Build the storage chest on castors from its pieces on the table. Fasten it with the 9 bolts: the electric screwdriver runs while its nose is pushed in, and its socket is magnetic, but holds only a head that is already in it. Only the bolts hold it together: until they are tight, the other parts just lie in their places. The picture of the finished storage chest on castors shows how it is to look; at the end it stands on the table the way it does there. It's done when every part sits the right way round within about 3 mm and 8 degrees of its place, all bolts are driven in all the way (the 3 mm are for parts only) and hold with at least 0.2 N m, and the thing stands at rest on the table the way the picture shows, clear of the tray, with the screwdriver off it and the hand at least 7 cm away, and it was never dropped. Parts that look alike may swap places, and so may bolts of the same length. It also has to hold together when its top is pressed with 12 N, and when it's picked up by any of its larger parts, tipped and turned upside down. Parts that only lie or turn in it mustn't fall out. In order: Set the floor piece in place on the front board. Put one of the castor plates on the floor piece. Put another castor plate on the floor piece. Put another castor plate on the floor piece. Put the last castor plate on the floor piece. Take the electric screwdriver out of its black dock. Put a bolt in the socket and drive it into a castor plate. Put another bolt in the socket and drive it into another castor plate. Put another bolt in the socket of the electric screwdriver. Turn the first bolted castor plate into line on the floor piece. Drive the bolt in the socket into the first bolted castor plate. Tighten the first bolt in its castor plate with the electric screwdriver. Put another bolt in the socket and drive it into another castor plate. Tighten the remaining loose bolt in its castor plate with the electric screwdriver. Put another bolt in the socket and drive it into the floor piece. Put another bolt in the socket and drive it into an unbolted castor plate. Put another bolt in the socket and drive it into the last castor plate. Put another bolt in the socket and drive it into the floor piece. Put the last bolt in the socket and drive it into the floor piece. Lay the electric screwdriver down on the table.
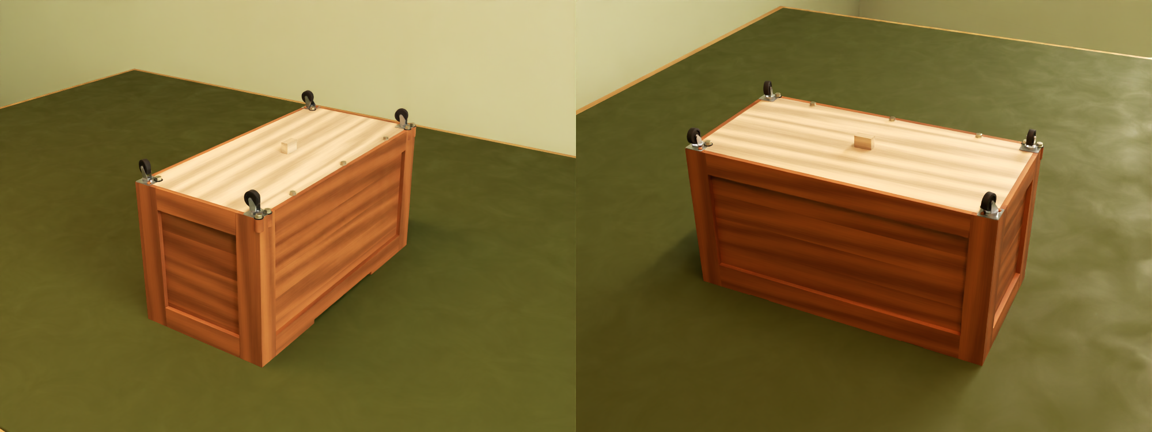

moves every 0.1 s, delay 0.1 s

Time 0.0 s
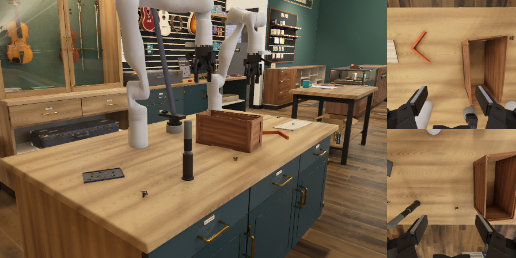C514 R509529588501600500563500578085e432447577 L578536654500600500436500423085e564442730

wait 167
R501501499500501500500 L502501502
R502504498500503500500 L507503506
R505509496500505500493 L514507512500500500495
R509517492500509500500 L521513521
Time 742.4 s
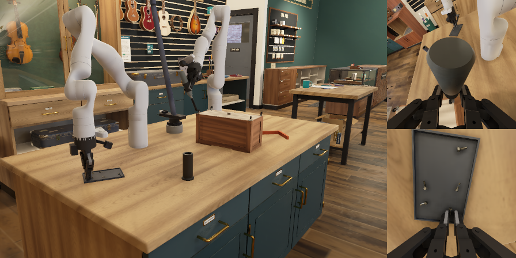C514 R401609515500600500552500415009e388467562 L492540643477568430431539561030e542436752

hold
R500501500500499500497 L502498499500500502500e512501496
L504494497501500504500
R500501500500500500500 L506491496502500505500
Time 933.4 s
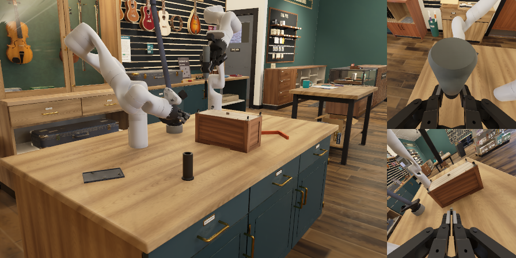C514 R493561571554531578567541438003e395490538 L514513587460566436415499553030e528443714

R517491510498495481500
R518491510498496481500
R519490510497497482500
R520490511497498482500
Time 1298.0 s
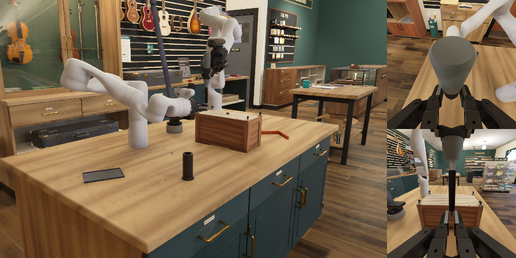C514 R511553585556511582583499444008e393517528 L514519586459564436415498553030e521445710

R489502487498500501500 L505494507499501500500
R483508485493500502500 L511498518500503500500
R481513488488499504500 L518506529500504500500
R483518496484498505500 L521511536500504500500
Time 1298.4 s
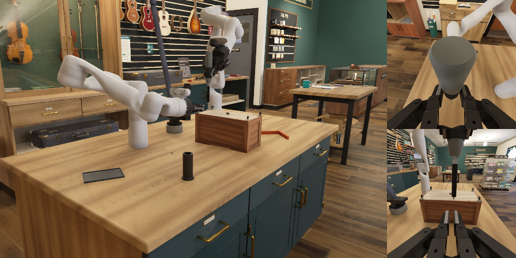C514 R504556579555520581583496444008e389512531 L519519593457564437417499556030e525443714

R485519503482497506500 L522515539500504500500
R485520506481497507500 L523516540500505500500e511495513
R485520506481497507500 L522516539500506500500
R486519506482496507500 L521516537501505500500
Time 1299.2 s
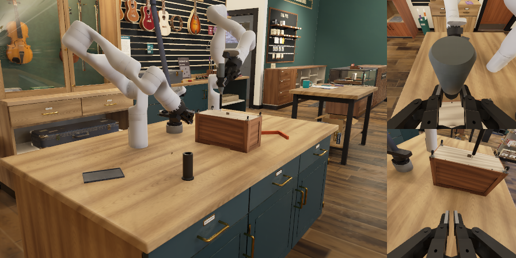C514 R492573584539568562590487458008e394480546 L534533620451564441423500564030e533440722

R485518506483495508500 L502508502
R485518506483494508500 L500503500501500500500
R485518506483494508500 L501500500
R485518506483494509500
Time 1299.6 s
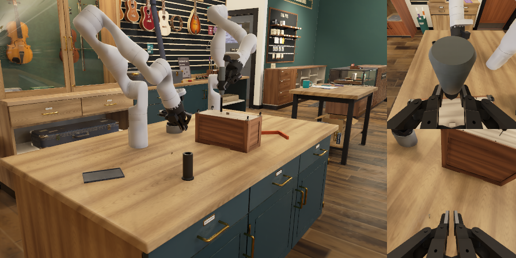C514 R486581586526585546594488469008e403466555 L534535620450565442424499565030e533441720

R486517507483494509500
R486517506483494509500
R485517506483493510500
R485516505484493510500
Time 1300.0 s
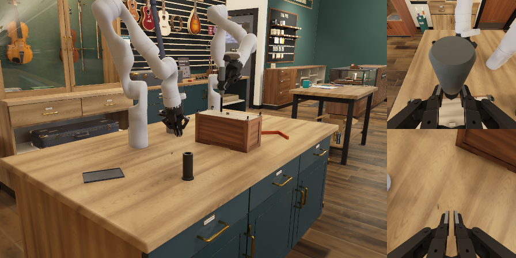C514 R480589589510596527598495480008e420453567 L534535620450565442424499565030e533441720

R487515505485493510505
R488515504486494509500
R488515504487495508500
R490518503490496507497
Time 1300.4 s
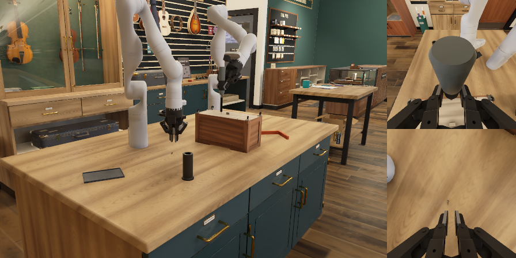C514 R475596591496600508599505488013e440448577 L534535620450565442424499564030e533441720

R494521503493497505500
R497519502496498503500
R499513501
R500507501
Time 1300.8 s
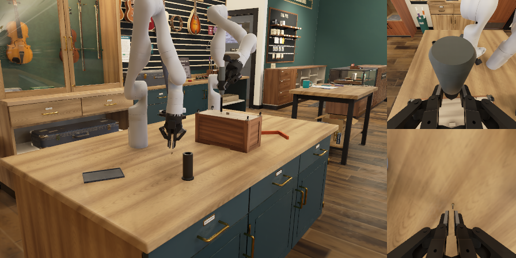C514 R473603591490600501599510491010e455450578 L534535620450565442424499565030e533441720

hold
hold
hold
hold
hold
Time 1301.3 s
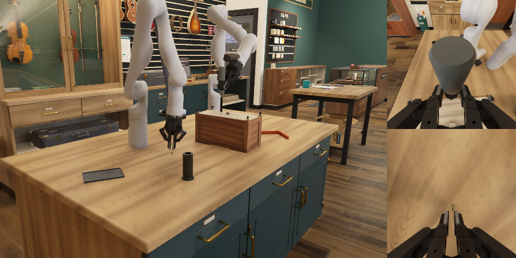C514 R473604592491600501599510491010e456451578 L534535620450565442424499564030e533441720

hold
hold
hold
hold
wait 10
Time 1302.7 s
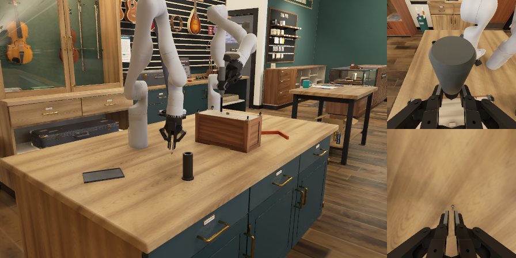C514 R473604592491600501599509491010e456451578 L534535620450565442424499565030e533441720

hold
hold
hold
hold
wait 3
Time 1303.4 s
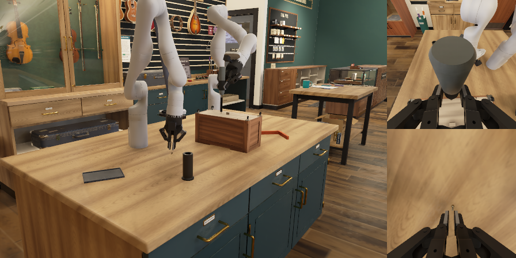C514 R473604592491600501599509491010e456451578 L534535620450565442424499565030e533441720

hold
hold
hold
hold
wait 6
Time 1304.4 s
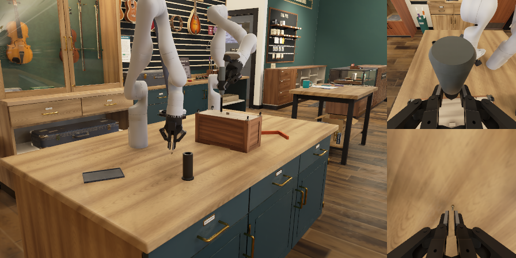C514 R473604592491600501599509491010e456451578 L534535620450565442424499565030e533441720

hold
hold
hold
hold
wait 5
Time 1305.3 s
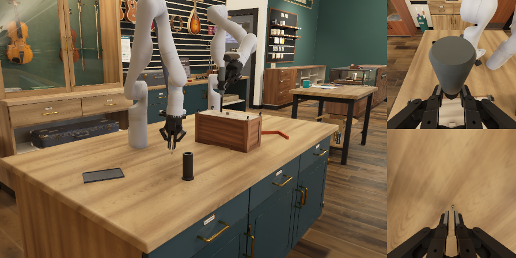C514 R473604592491600501599509491010e456451578 L534535620450565442424499565030e533441720

hold
hold
hold
hold
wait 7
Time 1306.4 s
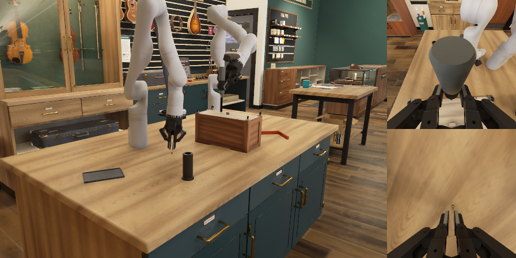C514 R473604592491600501599509491010e456451578 L534535620450565442424499565030e533441720

hold
hold
hold
hold
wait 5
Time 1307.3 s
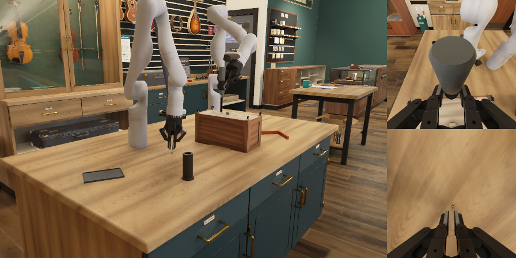C514 R473604592491600501599509491010e456451578 L534535620450565442424499565030e533441720

hold
hold
hold
hold
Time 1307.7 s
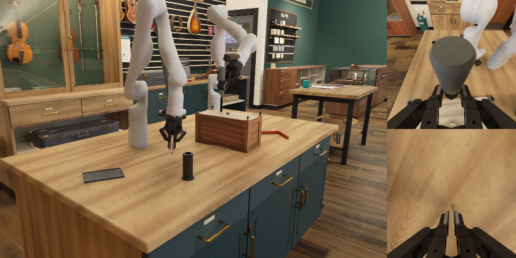C514 R473604592491600501599509491010e456451578 L534535620450565442424499565030e533441720

hold
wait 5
R500501500500501500500 L500501500
R499503499500502500500 L500505500
R499505499500505500500 L500507501
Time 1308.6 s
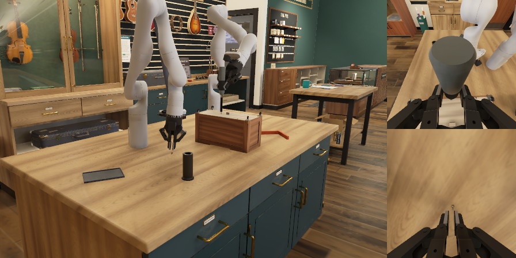C514 R473604591491600501599509490010e457451577 L534536620450565442424499565030e533441719

R499508499500507500500 L500507501
R500509498500508500500 L500505500
R499509498499506500500 L500505500
R500507499499504500500
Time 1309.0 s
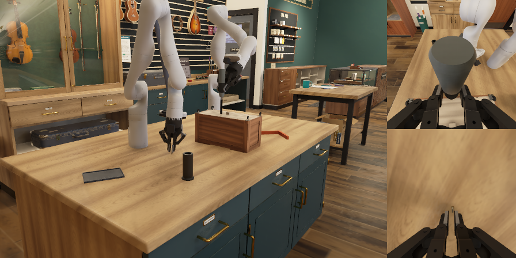C514 R473608591491600502598510480010e461453577 L534539620450565442424499565030e533442718

R499506500
R500504500
L500499500
hold
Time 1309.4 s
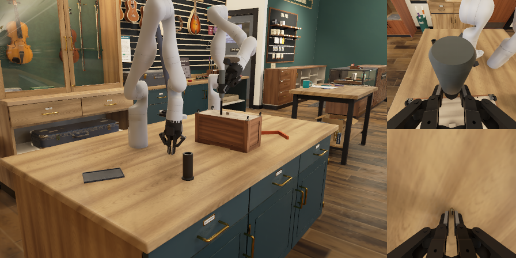C514 R473610591490600502597510478009e464454577 L534539620450565442424499564030e533442717

hold
R500501500500500500503
R500501500500500500503
R500501500500500500503
R500501500500500500497
hold
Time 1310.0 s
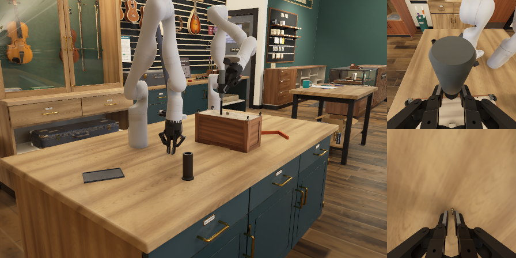C514 R472610591491600502597509478012e464454577 L534539620450565442424499565030e533442717

hold
hold
hold
hold
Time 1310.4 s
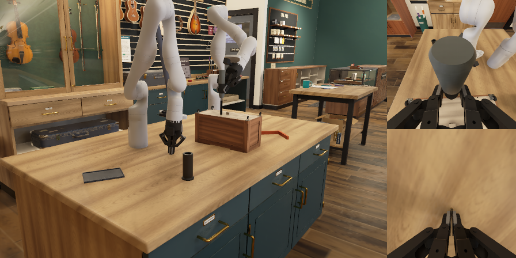C514 R473610591491600502597509478003e464454577 L534539620450565442424499565030e533442718

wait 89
L500500500
L501502500
L501504500
L501503500
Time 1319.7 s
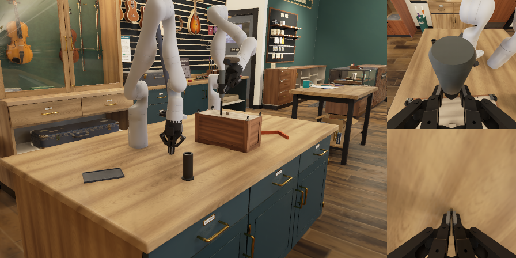C514 R473610591491600502597509478003e464454577 L534540620450565442424499565030e534442717

L501501500
hold
hold
hold
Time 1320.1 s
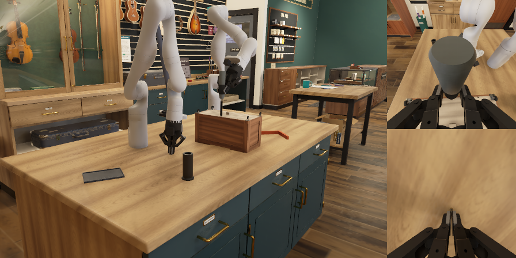C514 R473610591491600502597509478003e464454577 L535540620450564442424499565030e534442716

hold
hold
hold
hold
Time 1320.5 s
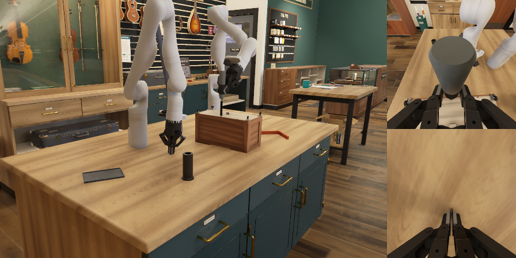C514 R473610591491600502597509478003e464454577 L535540620450564442424499565030e534442716

hold
hold
hold
hold
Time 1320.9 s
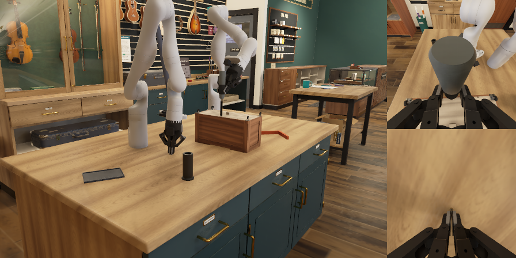C514 R473610591491600502597509478003e464454577 L535540620450564442424499565030e534442716

hold
hold
hold
hold
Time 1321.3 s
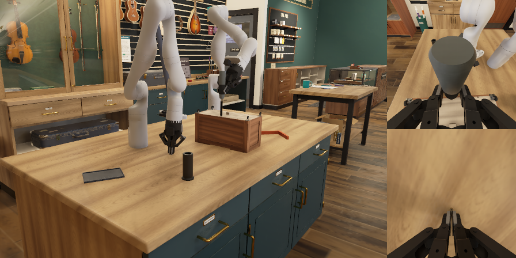C514 R473610591491600502597509478003e464454577 L535540620450564442424499565030e534442716

hold
hold
hold
hold
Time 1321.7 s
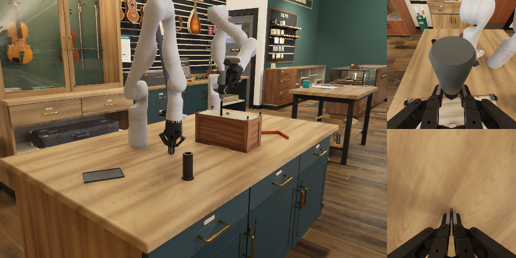C514 R473610591491600502597509478003e464454577 L535540620450564442424499565030e534442716

hold
hold
hold
L500501500
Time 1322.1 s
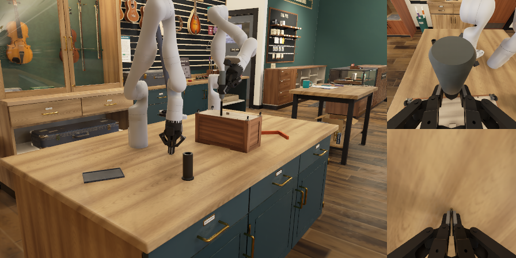C514 R473610591491600502597509478003e464454577 L535540620450564442424499565030e534442716

L500501501
hold
L500501502
hold
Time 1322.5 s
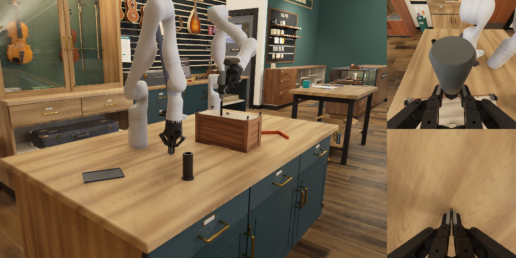C514 R473610591491600502597509478003e464454577 L535540621450564442424499565030e534442717

hold
hold
hold
hold
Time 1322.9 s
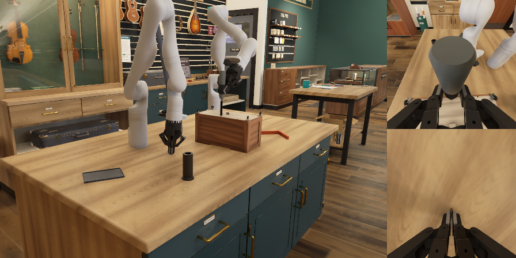C514 R473610591491600502597509478003e464454577 L535540621450564442424499565030e534442717

hold
hold
hold
hold
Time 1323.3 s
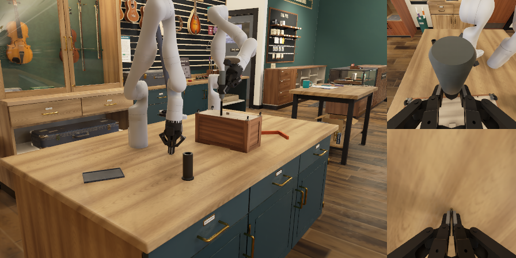C514 R473610591491600502597509478003e464454577 L535540621450564442424499565030e534442717

hold
hold
hold
hold
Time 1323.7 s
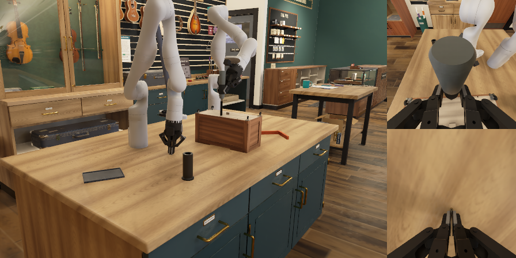C514 R473610591491600502597509478003e464454577 L535540621450564442424499565030e534442717

hold
hold
hold
hold
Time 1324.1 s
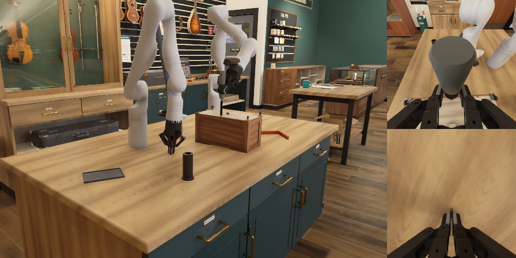C514 R473610591491600502597509478003e464454577 L535540621450564442424499565030e534442717

hold
hold
hold
hold
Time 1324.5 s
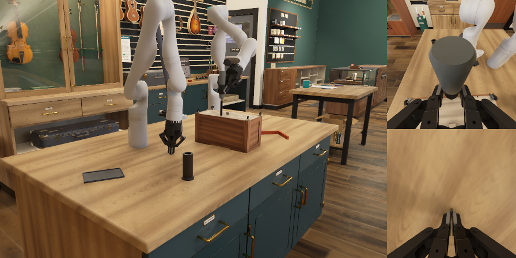C514 R473610591491600502597509478003e464454577 L535540621450564442424499565030e534442717

hold
hold
hold
hold
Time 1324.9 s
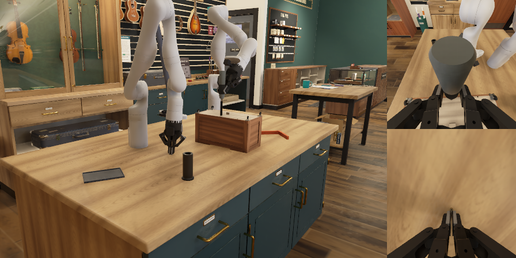C514 R473610591491600502597509478003e464454577 L535540621450564442424499565030e534442717

hold
L500501500
hold
L499501499
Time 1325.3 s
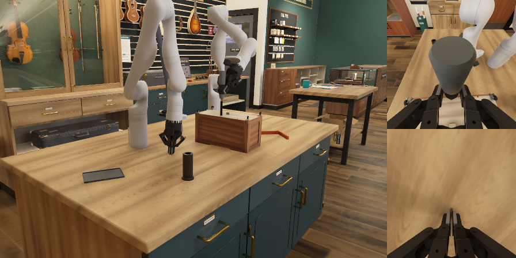C514 R473610591491600502597509478003e464454577 L535540621450564442424499565030e534442717

hold
hold
L499501500
hold
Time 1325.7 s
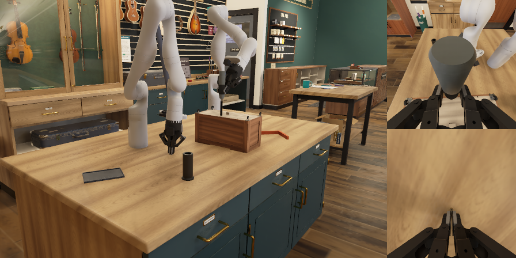C514 R473610591491600502597509478003e464454577 L535540621450564442423499564030e534442717

hold
L499501500
hold
hold
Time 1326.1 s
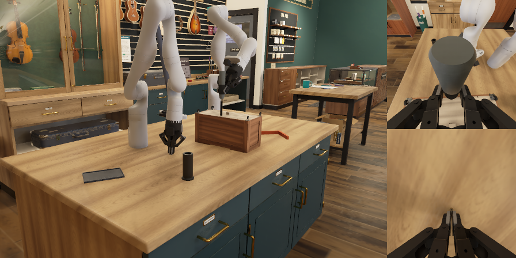C514 R473610591491600502597509478003e464454577 L535540621450564442423499564030e534442717

hold
hold
hold
hold
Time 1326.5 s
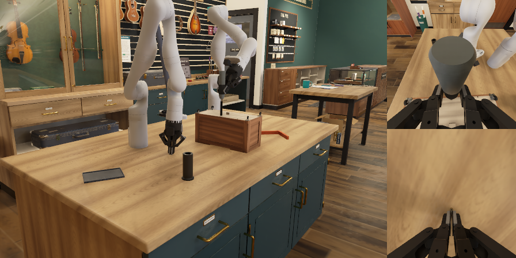C514 R473610591491600502597509478003e464454577 L535540621450564442423499564030e534442717

hold
hold
hold
hold
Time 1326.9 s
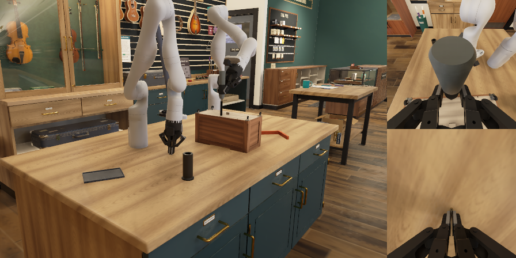C514 R473610591491600502597509478003e464454577 L535540621450564442423499564030e534442717

hold
hold
hold
hold
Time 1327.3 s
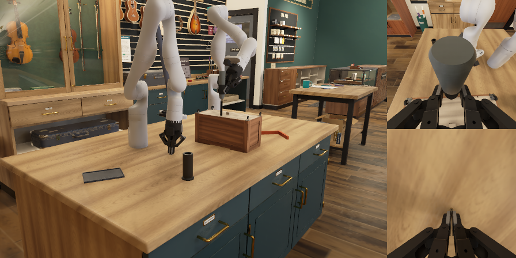C514 R473610591491600502597509478003e464454577 L535540621450564442423499564030e534442717

hold
hold
hold
hold
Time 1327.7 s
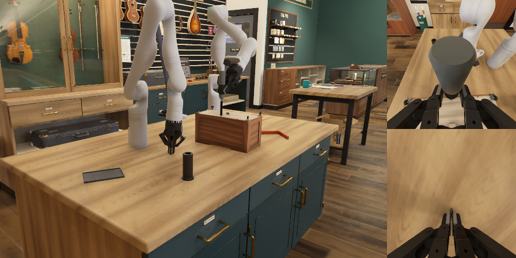C514 R473610591491600502597509478003e464454577 L535540621450564442423499564030e534442717

hold
hold
hold
L499501501
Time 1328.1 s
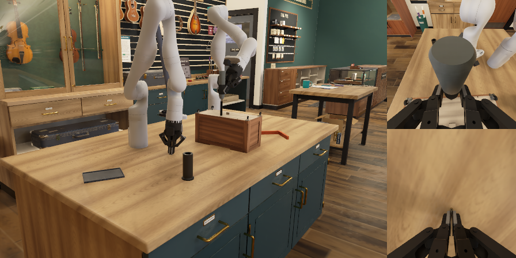C514 R473610591491600502597509478003e464454577 L535540621450564442423499564030e534442717

L498501500
hold
L497501500
hold
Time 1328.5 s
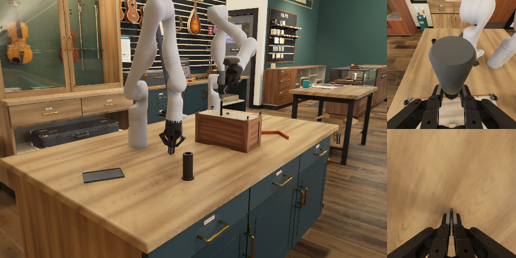C514 R473610591491600502597509478003e464454577 L534540621451565442423499564030e534442717

L497501500
hold
hold
hold
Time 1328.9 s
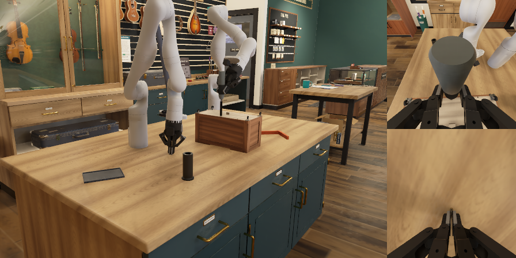C514 R473610591491600502597509478003e464454577 L534540621451565442423499564030e533442717

hold
hold
hold
hold
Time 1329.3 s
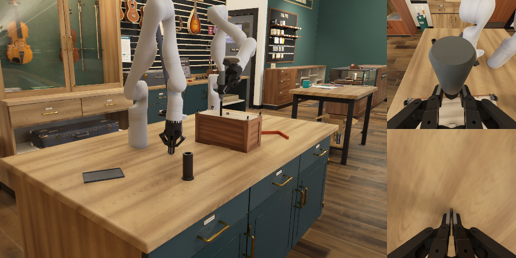C514 R473610591491600502597509478003e464454577 L534540621451565442423499564030e533442717

hold
hold
hold
hold
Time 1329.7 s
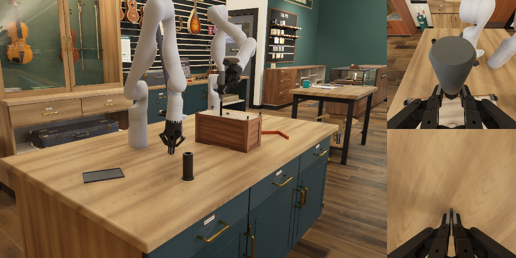C514 R473610591491600502597509478003e464454577 L534540621451565442423499564030e533442717

hold
hold
hold
hold
